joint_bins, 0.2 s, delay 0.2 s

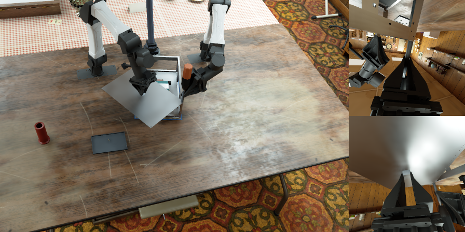R joints 27 -1 103 49 88 -4, 367 -138 900, 41 26 -87, -53 85 0, 17. L joints 20 7 116 -9 40 -18, 443 32 925, 29 -92 -27, 95 31 -1, 11. Camera 1401 -410 2071, -58 25 -78, 29 95 9

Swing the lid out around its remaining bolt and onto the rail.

123 133 123 129 121 115 24 128 128 128 128 128 128 34
